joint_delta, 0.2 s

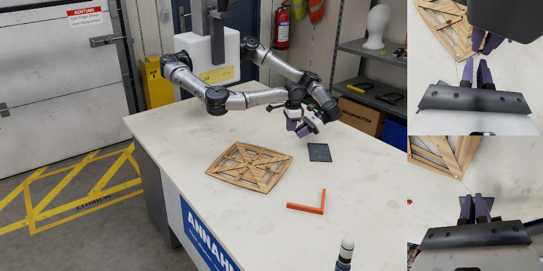R joints 80 -1 -84 70 -102 93 7, 546 102 138, 0 0 -100, -89 45 0, 6. L joints 56 36 -59 76 120 -77 -81, 562 140 103, -25 -83 -50, -96 29 0, 12. Torso joints 264. Base. Camera 1524 -851 896, -77 40 -51, 49 87 -6

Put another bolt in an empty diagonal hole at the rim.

R504521504519505505497494 L498506507474505479476500 B500500500
